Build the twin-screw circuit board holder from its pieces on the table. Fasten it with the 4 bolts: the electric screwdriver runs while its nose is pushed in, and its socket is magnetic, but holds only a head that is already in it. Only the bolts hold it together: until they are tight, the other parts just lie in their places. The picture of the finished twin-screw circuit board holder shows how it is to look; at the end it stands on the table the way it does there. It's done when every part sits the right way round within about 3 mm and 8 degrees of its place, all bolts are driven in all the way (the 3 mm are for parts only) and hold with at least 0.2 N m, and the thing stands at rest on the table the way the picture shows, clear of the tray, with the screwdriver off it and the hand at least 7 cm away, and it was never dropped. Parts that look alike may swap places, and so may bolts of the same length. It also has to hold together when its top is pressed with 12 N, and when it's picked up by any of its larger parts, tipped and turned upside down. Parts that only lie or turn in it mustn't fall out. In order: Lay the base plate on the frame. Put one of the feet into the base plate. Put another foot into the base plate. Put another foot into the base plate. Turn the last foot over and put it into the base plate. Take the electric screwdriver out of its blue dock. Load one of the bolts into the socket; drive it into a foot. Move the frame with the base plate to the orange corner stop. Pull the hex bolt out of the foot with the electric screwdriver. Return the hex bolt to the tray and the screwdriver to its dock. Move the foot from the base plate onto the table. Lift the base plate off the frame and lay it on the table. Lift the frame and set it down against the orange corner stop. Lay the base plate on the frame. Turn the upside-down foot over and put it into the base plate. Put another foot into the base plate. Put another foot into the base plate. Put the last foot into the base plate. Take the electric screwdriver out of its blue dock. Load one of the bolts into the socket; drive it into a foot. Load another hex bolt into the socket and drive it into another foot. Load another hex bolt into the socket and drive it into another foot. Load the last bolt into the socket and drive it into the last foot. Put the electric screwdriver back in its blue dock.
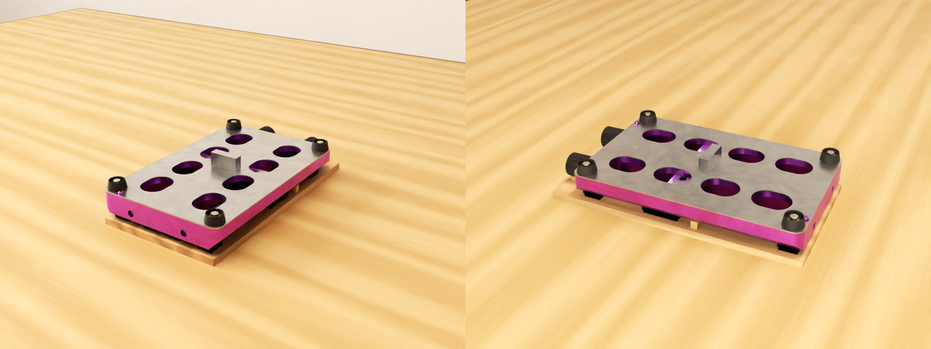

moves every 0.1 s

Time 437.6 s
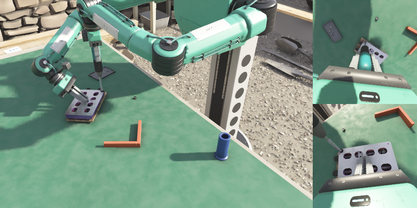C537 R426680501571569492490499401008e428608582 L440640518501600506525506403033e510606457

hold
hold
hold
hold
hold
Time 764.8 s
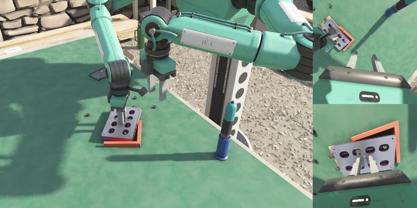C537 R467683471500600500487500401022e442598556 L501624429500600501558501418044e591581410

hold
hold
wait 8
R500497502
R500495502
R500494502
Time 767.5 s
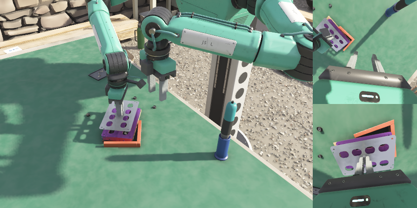C537 R464674472499600500487500401008e439592559 L501624429500600501558501418044e591581410

R465490528
R460498531
R457501531
R457500530
R458500530
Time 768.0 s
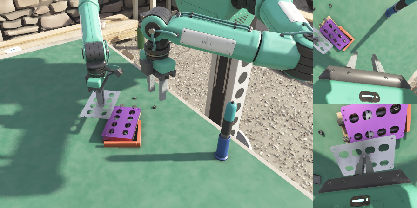C537 R443672487500600500487500401008e430590576 L501624429500600501558501418044e591581410

R459499531
R459500532
R459500532
R460501532
R462501531
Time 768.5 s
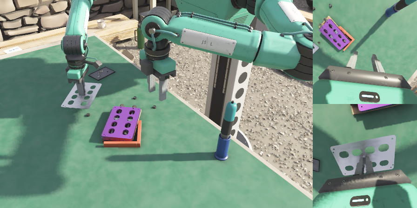C537 R421673503500600500487500401008e425589592 L501624429500600501558501418044e591581410

R462500530e496497522
R462499530
R461499531
R460502531
R460506530
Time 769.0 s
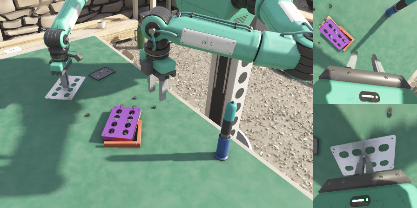C537 R400674519500600500487500401008e423588605 L501624429500600501558501418044e591580410

R466513526
R478522518
R489527510
R496524504
R500515501
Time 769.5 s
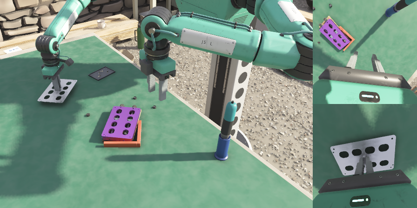C537 R389685527500600500487500401008e424594606 L500624429500600501558500418044e591580410

R502506501
hold
hold
hold
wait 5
R500500500
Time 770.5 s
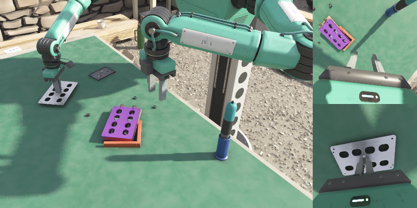C537 R389687527500600500487500401008e424595606 L500624429500600501558500418044e591580410

R500502500
R501504500
R502504501
R502504501
R501504501
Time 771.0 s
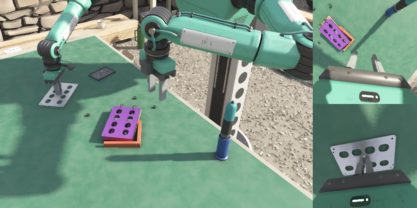C537 R389690527500600500487500401008e424596605 L500624429500600501558500418044e591580410

R501504501
R501503501
R501499501
hold
hold
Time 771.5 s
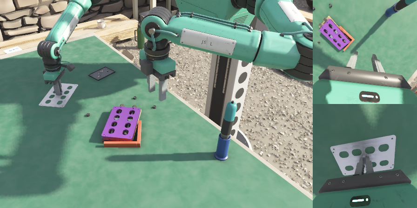C537 R389690527500600500487500401008e425597605 L501624429500600501558500418044e591581410

hold
hold
hold
hold
hold
hold
hold
hold
hold
hold
hold
hold
hold
hold
hold
R501499501500500500519
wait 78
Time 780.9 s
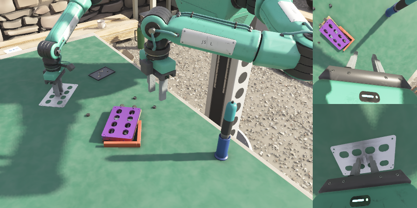C537 R389690527500600500487500401027e425597605 L501624429500600501558500418044e591580410

R500496501
R500487501
R500477500
R500470499
R506467498498503500540
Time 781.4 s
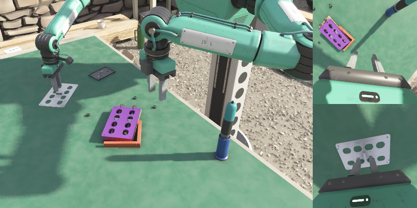C537 R389680527500600500486500401027e424593607 L501624429500600501558500418044e591580410

R518469495494510500540
R530475493489516500540
R542486490485522500540
R549493488482525498530
R552496487481526496500
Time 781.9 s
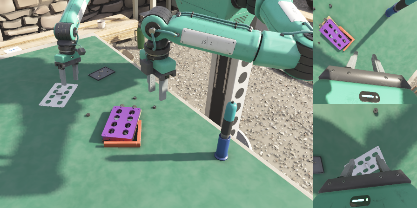C537 R408671521496597476453477415077e423590621 L501624429500600501558501418044e591580410

R552497486481526494500
R550497487481526493500
R550497488480525491500
R550497488480524489500
R549497487480523488500
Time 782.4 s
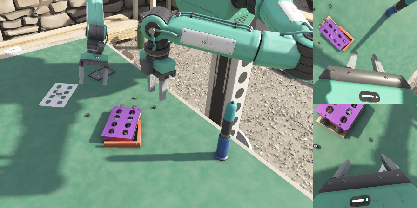C537 R435670514493584446417465456097e427599633 L501624429500600501558501418044e591581410

R548498486480522487500e514536511
R547499486479521485500
R547500486479520484500
R543500488481517485500
R532500492486512488500
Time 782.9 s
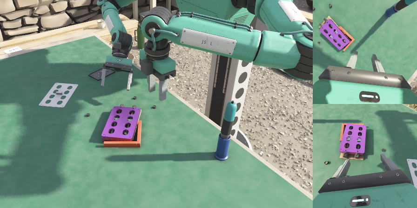C537 R459670507490563423402482498097e438623638 L501624429500600501558501418044e591580410

R522501494490507491500
R519502494492505493500e529538505
R519502494492505494500e548554508
R518504496492506494500e564561508
R517513497493506494500e573558507
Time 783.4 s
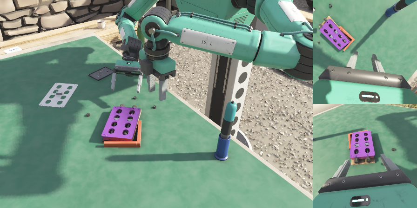C537 R468671504489553416401496510097e459646642 L501624429500600501558501418044e591580410

R514523498494505495500e570547504
R508524498496503497500e547528501
R503518499
R500509500500500500500
hold
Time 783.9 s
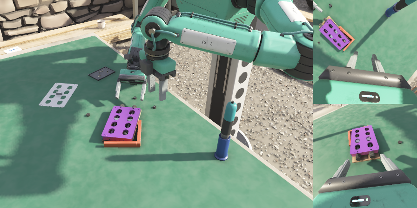C537 R471681503488550414401500514097e479659644 L500624429500600501558501418044e591581410

hold
hold
R501499501
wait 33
R501500500500500500495e504503498
R501500498
R500501497e508506494
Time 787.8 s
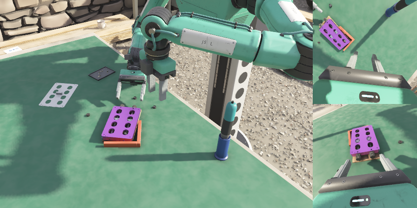C537 R471681503488550414401500514092e480660643 L501624429500600501558500418044e591581410

R499503496
R500504496e509506494
R500502496e510506494
R500502497e510506494
R500502497
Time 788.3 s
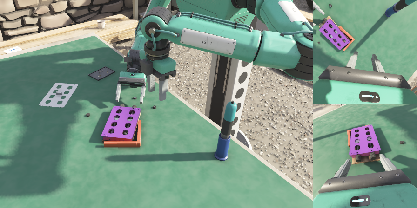C537 R471682500488550414401500514092e485663640 L501624429500600501558501418044e591580410

R499502497e506504494
R499502496
R500503496
R500502496
R500502496
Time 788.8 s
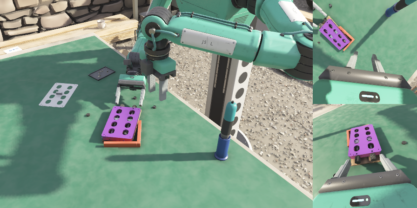C537 R471684498488550414401500514092e487665637 L501624429500600501558501418044e591580410

R500502496
R500502496
R500502497
R501502497
R500503497
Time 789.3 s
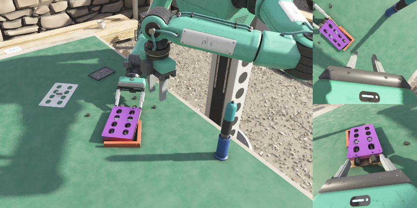C537 R471686496488550414401500514092e488666635 L501624429500600501558501418044e591580410

R500502498
R500501500
hold
hold
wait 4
R500499501499500500460
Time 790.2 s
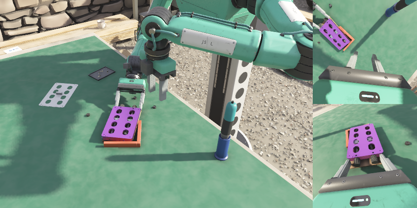C537 R470686495488550414401500514092e488666634 L501624429500600501558501418044e591580410

R500499501499500500460
R500499501500500500460
R501499501500500500460
R501499501500500500490
R501499501500500500490
R501499501500500500490
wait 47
R500497502
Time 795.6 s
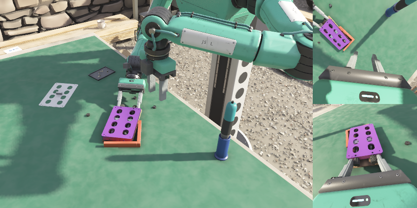C537 R470686495488550414401500514073e488666634 L501624429500600501558501418044e591580410

R500495504502500500500
R500492505503500500500
R500490507503500500500
R500489507504500500500
R500485508506500500500
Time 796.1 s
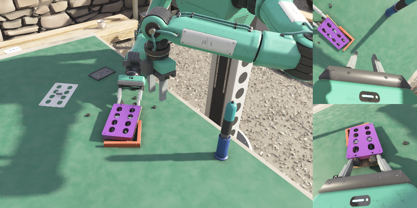C537 R470684497489556418401500514073e486665634 L501624429500600501558501418044e591580410

R500483507507500500500
R500483506507500500500
R500484505507500500500
R499483505507499500500
R499483505507499499500
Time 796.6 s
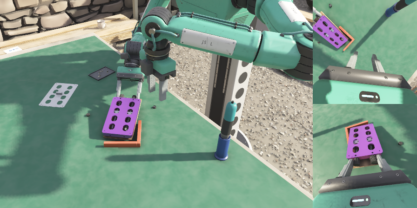C537 R470676499490567427401500513073e480664630 L501624429500600501558501418044e591580410

R499484505508500499500
R500484505508500499500
R500484504508500500500
R499485503507500500500
R499487502506500500500
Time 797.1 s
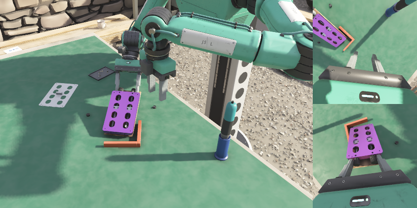C537 R470669501492578438401500513073e473661621 L501624429500600501558501418044e591580410

R500489502505500500500
R500492502504501500500
R500494502
R500496502
hold
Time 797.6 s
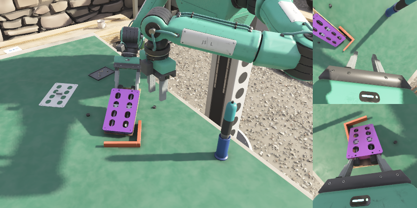C537 R469666501493582443401500513073e471660617 L501624429500600501558501418044e591580410

hold
R500497502
hold
hold
R500497502500500501500
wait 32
R500497502
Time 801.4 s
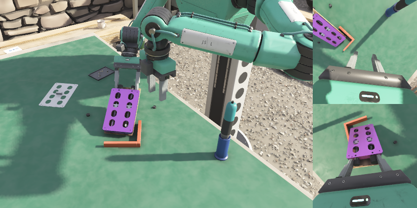C537 R469666501493582443401500513073e471660617 L501624429500600501558501418044e591580410

R500496502501500501500
R500494503502500501500
R500491503504501500500
R500489503506501500500
R501487501507501500500
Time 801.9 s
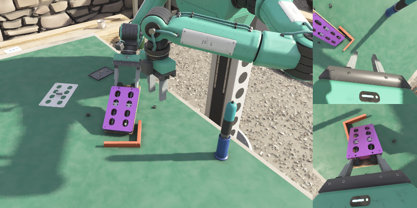C537 R469663501493586449401500514073e469659612 L501624429500600501558501418044e591580410

R501485501507501500500e485490480
R501484501508501499500e476483480
R500484502509501499500e472478480
R499484501510501499500e472475478
R499484499510501499500e474475478
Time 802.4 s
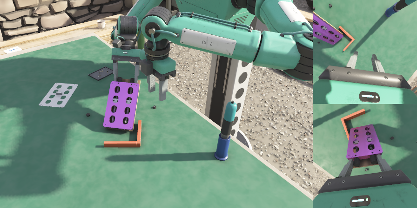C537 R469656501494593465401500516073e458650602 L500624429500600501558501418044e591580410

R499485498510501499500e476474477
R499485498509502499500e478474478
R500486498509502499500e480473479
R500486497509502499500e481472479
R500487497510501499500e483472479
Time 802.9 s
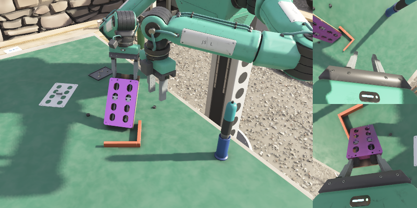C537 R469651498497598482402500519073e447637590 L501624429500600501558501418044e591580410

R499487496510501499500e485472479
R499488496509501499500e486472480
R499488496509501499500e487471481
R498488496510501499500e489471481
R498488496510501499500e491470481
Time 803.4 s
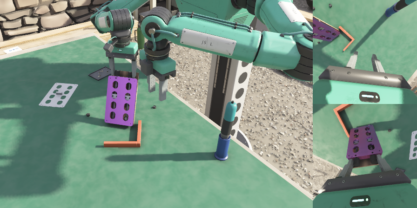C537 R468646495500600500402500521073e440622580 L501624429500600501558501418044e591580410

R498490495509502499500e492471482
R497491495509502498500e493472483
R497491495509501498500e495472482
R497492495510501499500e497472482
R497492495510502499500e499473482
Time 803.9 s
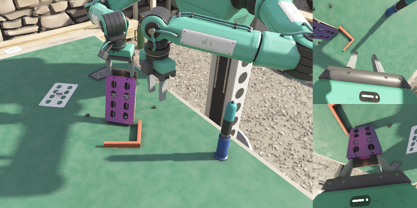C537 R467643492505598518403500524073e437608570 L501624429500600501558501418044e591580410

R496493496509502498500e500474483
R496493496509501498500e501474483
R495494495509501498500e503477482
R496494495509501499500e505482482
R496495496507501499500e506486485
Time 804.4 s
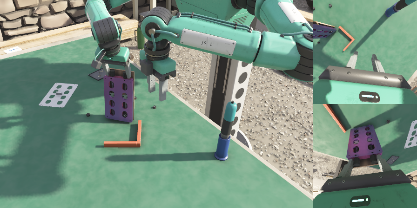C537 R465642489509593534403500526073e438596562 L501624429500600501558501418044e591581410

R498495497505501499500e505488488
R499495498503501500500e503489491
R499496499502500500500e502490492
R499496500501500500500
R500496501501500500500
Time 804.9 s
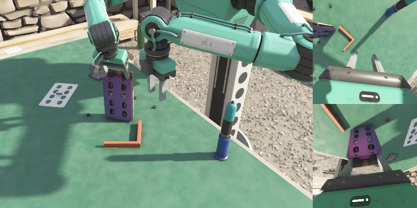C537 R464642487510592539404500527073e439592558 L501624429500600501558501418044e591581410

hold
R500496501
hold
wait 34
Re501496498
R500495502500502499500e500492498
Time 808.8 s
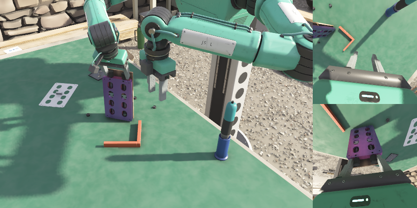C537 R464642487511591539404500527073e439591558 L501624429500600501558501418044e591581410

R500494502501504499500e500490499
R499494502501505500500e500490498
R499494502501507500500e499489499
R498493502501509500500e497487501
R498494503501511500500e496485502
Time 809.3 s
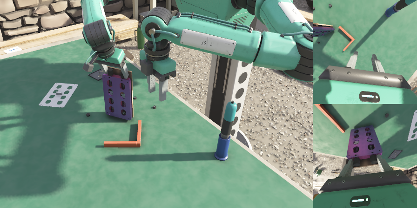C537 R463641488517591539408500539073e438586559 L501624429500600501558501418044e591581410

R498495504500512500500e496484504 Le497500500
R497495504500513500500e496486506
R497495505500513500500
R497497505501513500500
R497497504501513500500
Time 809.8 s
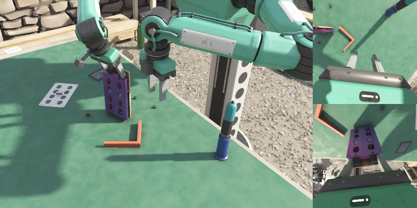C537 R461640490526590534420500560073e435581563 L501624429500600501558501418044e591580410

R496497504500514500500
R497496505500514500500
R496495506501513500500
R497496505501513499500
R497496504500513499500
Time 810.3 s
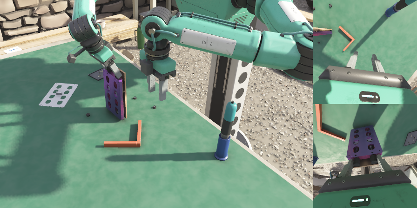C537 R459640491534590527438500578073e432583569 L501624429500600501558501418044e591580410

R497496505500513500500
R496496506500513500500
R496496507500513499500
R496496506500513499500
R497496505501514500500
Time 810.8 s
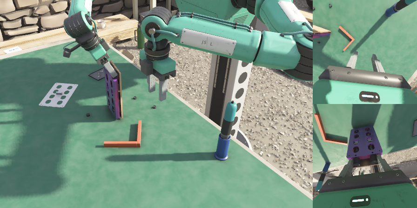C537 R457640494540590518459500591073e429584576 L500624429500600501558501418044e591580410

R498496504500514500500
R497497505500513499500
R497497506500513499500
R497496506500513500500
R496496506500513500500e497505514
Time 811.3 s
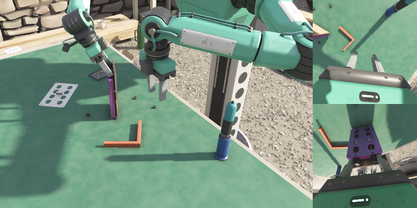C537 R455640495543590507483500599073e426584584 L501624429500600501558501418044e591580410

R495496506500513499500
R496497506500513499500
R497497506500514499500
R497496506500514500500
R497496506500513500500
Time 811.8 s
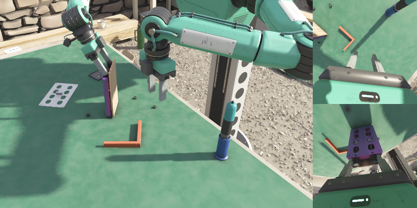C537 R453641498544590496508501600073e424586593 L500624429500600501558501418044e591580410

R497496506500513499500
R498496506500513499500
R497496506500513499500
R497496506500513500500
R497496507500514500500
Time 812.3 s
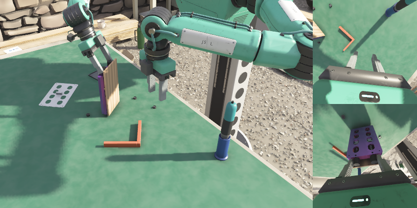C537 R452641500542590485532500595073e423586601 L500624429500600501558501418044e591580410

R498496507500513499500
R498496507500513499500
R497496506500513499500
R497496507500513500500
R498496507499513500500
